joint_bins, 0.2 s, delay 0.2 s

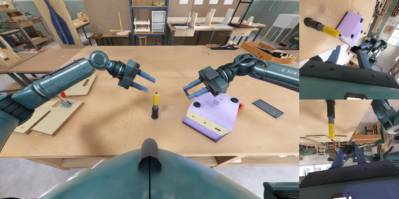R joints 91 65 -94 102 -33 65 92, 420 -162 276, -15 85 -51, -96 -25 -14, 34. L joints 69 40 -65 101 112 -56 49, 465 4 281, 0 -86 -52, 1 -52 86, 51. Torso joints 387. Base. Head 0 46. Camera 110 0 555, 69 0 -72, 0 -100 0

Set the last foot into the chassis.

146 138 120 137 96 152 124 68 151 105 113 111 115 99 147 119 128 128 128 128 128 128
